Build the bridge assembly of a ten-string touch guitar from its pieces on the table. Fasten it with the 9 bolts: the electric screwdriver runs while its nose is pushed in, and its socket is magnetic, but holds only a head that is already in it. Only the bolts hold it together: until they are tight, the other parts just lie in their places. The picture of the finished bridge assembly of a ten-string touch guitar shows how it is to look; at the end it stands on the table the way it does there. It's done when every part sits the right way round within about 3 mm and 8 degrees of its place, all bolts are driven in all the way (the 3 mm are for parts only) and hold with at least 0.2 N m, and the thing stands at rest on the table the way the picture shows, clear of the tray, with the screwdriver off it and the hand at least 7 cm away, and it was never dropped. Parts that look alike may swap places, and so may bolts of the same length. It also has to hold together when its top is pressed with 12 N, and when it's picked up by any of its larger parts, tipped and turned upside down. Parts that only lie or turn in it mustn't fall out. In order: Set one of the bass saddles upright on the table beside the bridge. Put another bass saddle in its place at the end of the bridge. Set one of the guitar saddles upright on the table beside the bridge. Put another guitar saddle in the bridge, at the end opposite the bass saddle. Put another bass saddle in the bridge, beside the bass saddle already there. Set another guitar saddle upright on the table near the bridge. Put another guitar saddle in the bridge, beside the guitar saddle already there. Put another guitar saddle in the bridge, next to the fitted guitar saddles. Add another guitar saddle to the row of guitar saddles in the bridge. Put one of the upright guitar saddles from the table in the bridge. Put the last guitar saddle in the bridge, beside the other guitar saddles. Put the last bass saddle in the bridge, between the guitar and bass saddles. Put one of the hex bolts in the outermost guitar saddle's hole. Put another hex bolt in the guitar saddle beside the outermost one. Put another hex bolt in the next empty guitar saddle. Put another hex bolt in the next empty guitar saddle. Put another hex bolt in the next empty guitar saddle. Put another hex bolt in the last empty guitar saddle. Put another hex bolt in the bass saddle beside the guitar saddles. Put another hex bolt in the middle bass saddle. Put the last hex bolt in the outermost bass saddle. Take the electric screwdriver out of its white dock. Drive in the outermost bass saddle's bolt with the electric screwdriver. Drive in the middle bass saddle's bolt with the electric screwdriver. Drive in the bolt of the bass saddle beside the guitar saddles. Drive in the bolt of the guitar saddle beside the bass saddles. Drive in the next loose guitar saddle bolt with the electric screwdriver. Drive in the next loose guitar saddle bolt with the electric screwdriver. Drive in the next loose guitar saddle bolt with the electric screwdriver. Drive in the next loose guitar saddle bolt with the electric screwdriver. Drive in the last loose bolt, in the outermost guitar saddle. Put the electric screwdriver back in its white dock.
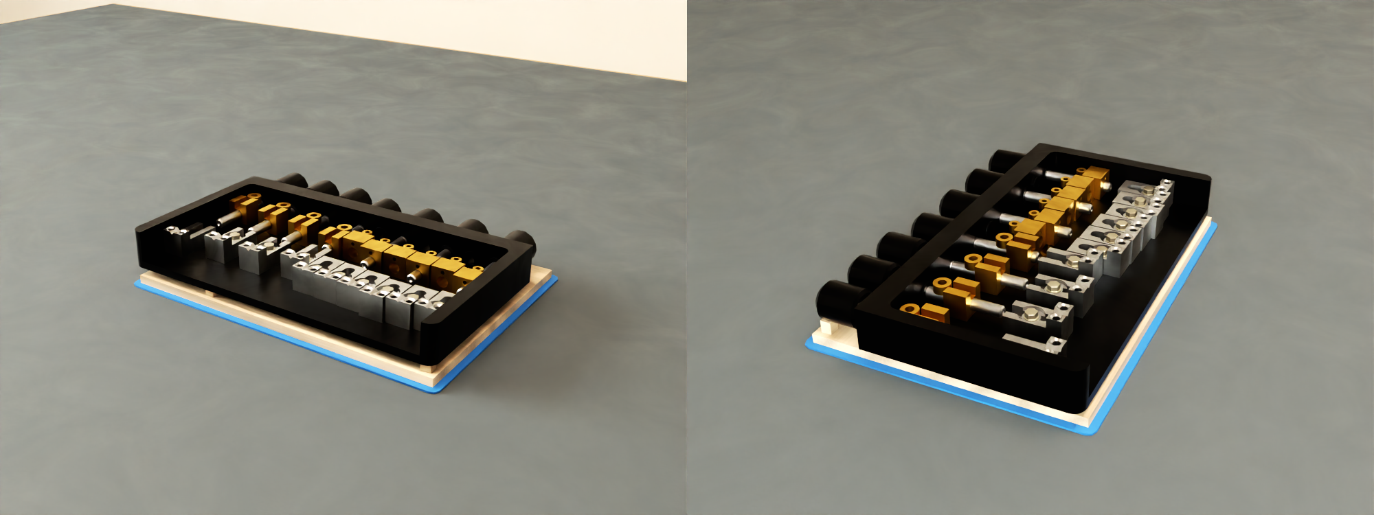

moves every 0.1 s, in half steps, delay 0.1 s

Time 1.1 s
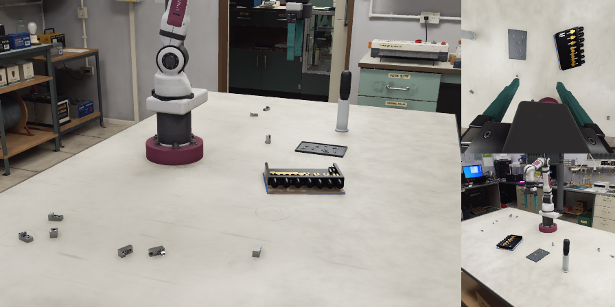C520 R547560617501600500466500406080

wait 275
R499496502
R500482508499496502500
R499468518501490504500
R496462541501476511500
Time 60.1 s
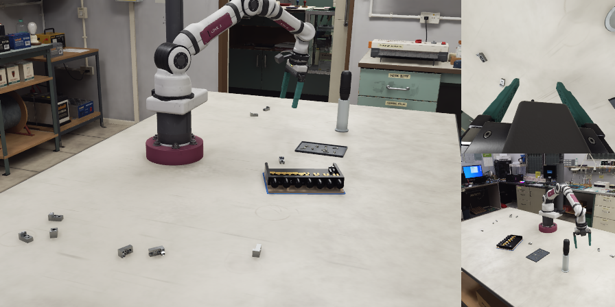C520 R554615714485598510542516411080

R452510590498456487500
R447512586498456487500
R444512581497458489500
R448516570497462489500
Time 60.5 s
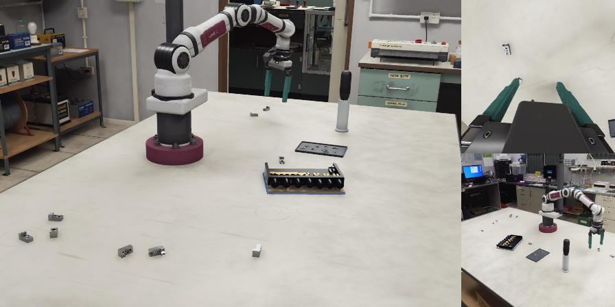C520 R543617733492600503570508429080

R454520555498466491500
R465524540500476494500
R477528527499484496500
R487520515501490498500
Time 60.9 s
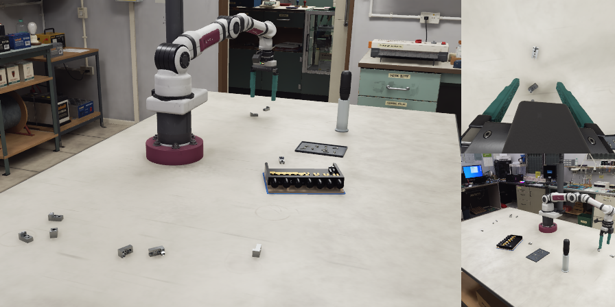C520 R533620746498600500585501448080

hold
hold
hold
hold
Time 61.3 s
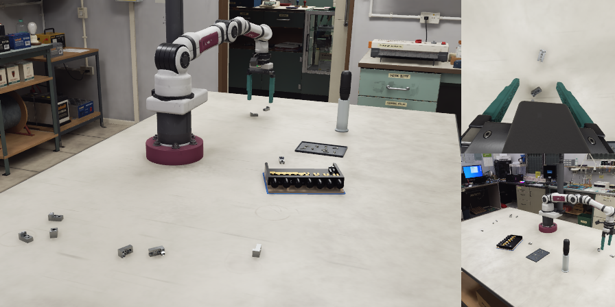C520 R532623747499600500588500452080

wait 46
R503496503501502498500
R508486509506504495500
R514484523511508491480
R525490541517514486500
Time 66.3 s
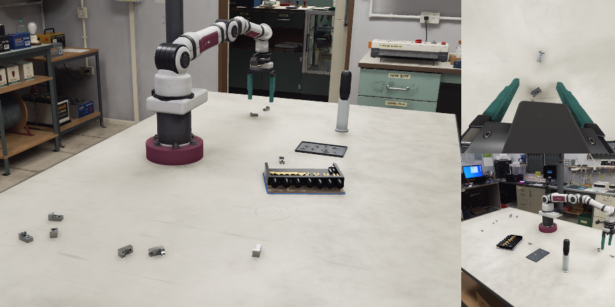C520 R532622748501600502587500450080

R532502552521516485460
R534516552523516486460
R527528542518514489461
R519536527513510491500
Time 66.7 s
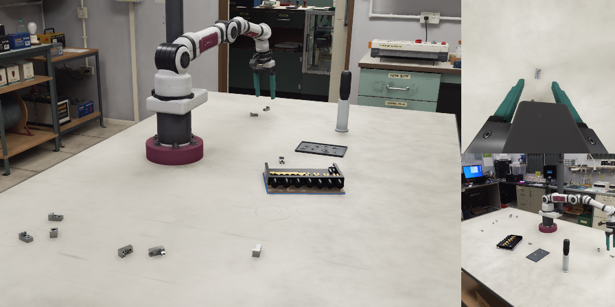C520 R538622758511598514581499441052

R511536514508504494500
R505530506
R502518501
R502508501
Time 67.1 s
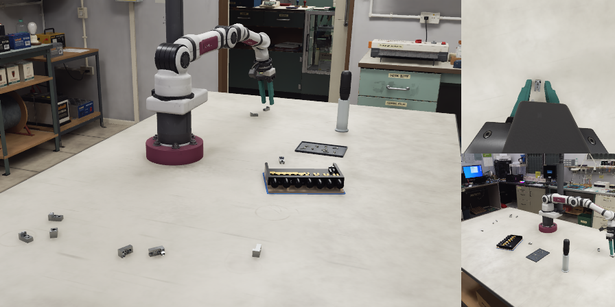C520 R540629761516597519578500438027

hold
hold
hold
hold
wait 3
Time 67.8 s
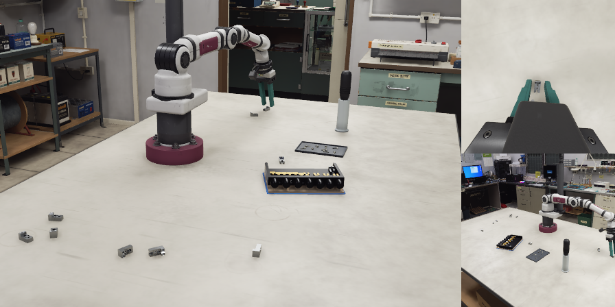C520 R541630761516597520578500438027

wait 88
R500502500
R498514499500502500500
R498524499
R498520499
hold
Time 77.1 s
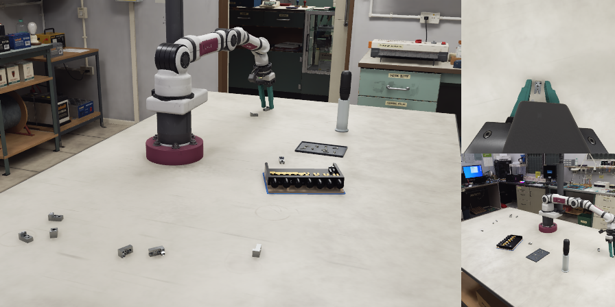C520 R540633761516597520578500437027

hold
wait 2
R500502500
R500508500
R500512500
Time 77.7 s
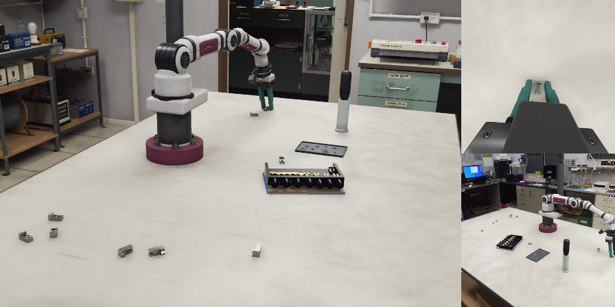C520 R540634761516597520578500437027

R500500500
hold
hold
hold
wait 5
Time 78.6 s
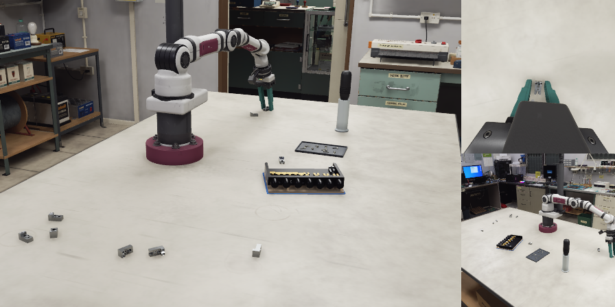C520 R540634761516597520578500437027

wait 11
R500498500
R501498498502500501500
hold
hold
hold
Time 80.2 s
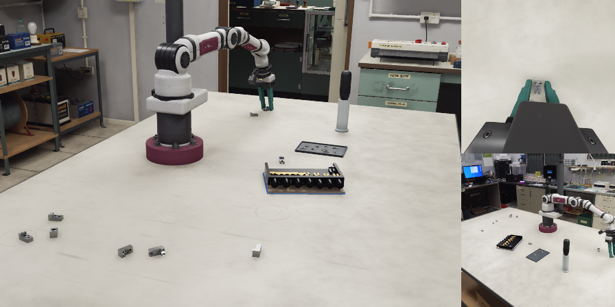C520 R540634761516597521578501437027

hold
R500500500500500500473
hold
hold
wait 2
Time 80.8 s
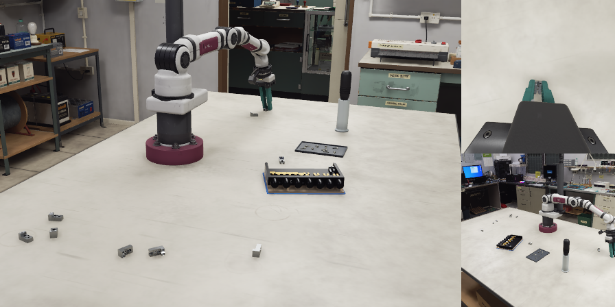C520 R540634761516597521578501437014

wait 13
R504494499
R510480495498498499500
R524470484498494499500
R542470465496490501500
R556476446492486500500
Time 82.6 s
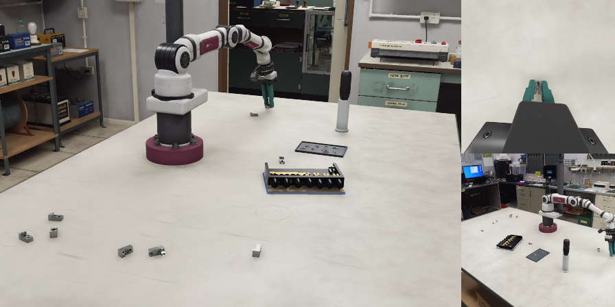C520 R543630759516597520579500439014

R565482432492484500500
R565488424491484502500
R562492420491484502500
R557494417493484502500
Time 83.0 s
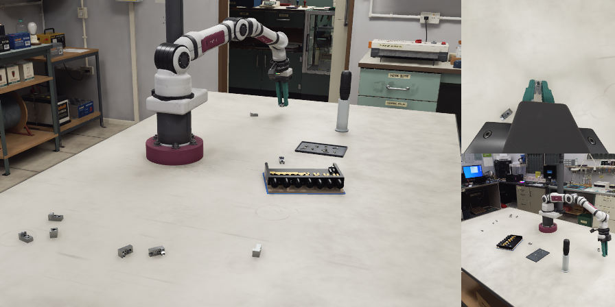C520 R556626746513598517586498448014

R554494412493486502500
R551494407493486502500
R545494405493484502500
R542496404495484503500
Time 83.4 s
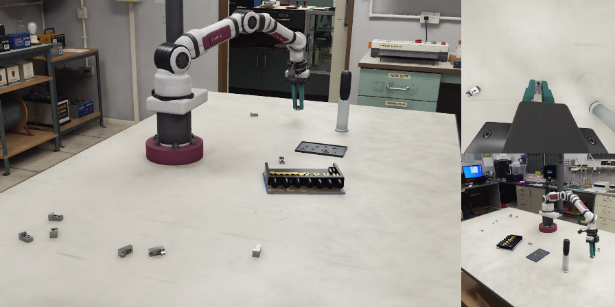C520 R568625727510598514591497458014

R539498405495484503500
R535498404495484503500
R531500403495484503500
R528500402497484503500
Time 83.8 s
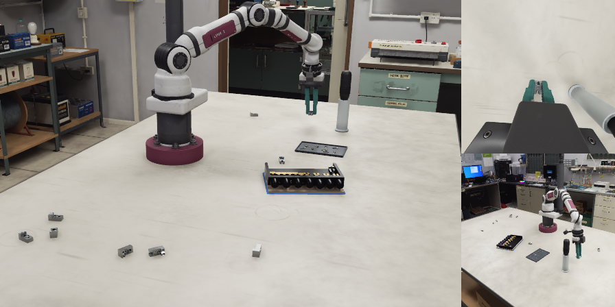C520 R576624706506599513595498470014

R524500401497484503500
R518500399499484504500
R514498398499484504500
R510500398499484504500
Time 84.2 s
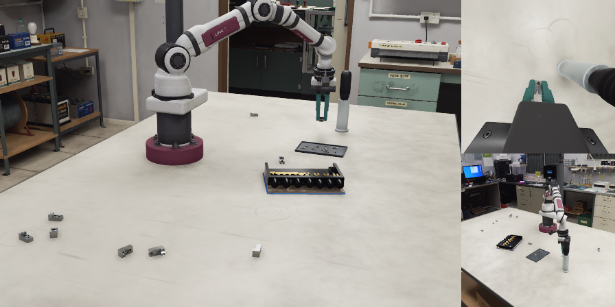C520 R582624685503599513598500482014

R507500400499482504500
R502502398501482504500
R497502399501482502500
R490504401501482502500
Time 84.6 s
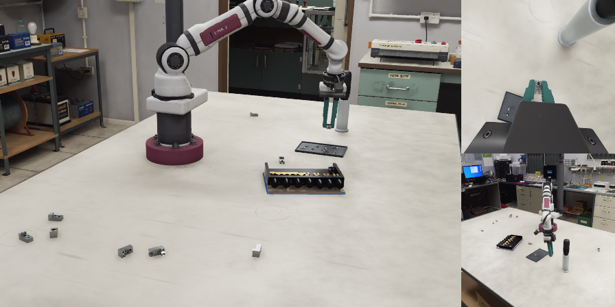C520 R583624663498599514600503494014

R486506400503482503500
R483506399503482503500
R480506400504482501500
R476506401506480502500
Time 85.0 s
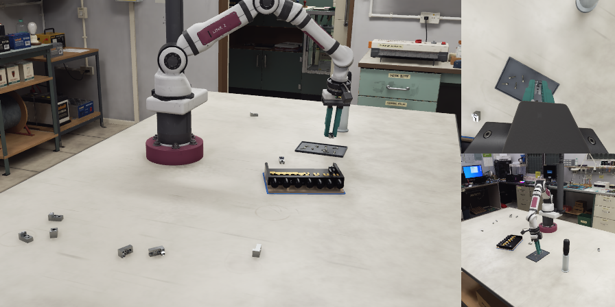C520 R580625642495598516600504508014

R471508401506480500500
R470512405506480500500
R469516415506480500500
R471518429506482500500
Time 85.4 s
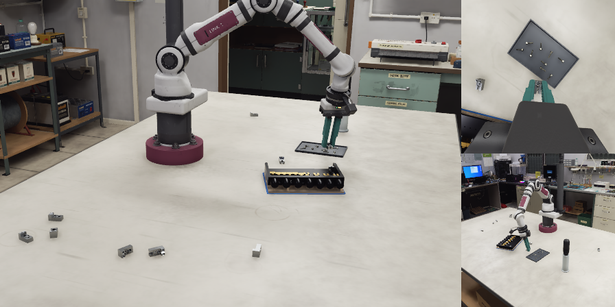C520 R575627621493597521597503523014

R479522444505484497500
R489524461502488499500
R494524479
R498518493
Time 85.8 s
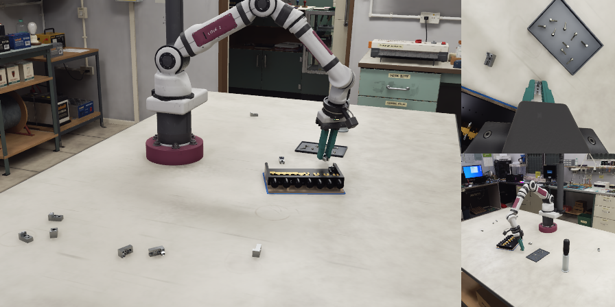C520 R570631608491597524594500534014

R500510500
R500506500
hold
hold
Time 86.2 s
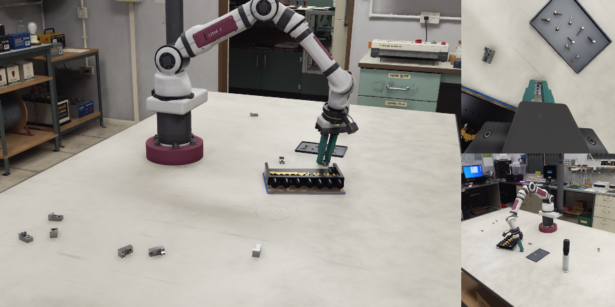C520 R570634607491597524594501534014

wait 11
R500500500500500500514
hold
hold
hold
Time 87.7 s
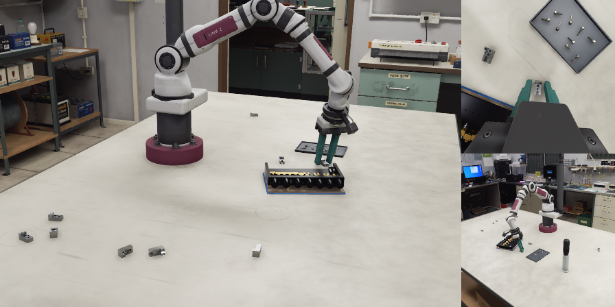C520 R570634607491597524594501534028

hold
R500488500500502500500
R498472499499504502500
R498466499494518506500
R500468500488538511506
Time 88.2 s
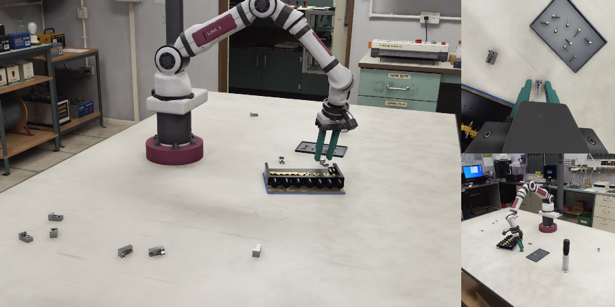C520 R570630607490597524595502531028

R499476502483552516500
R499486502480560517515
R500490500481562515500
R500494500479564515508
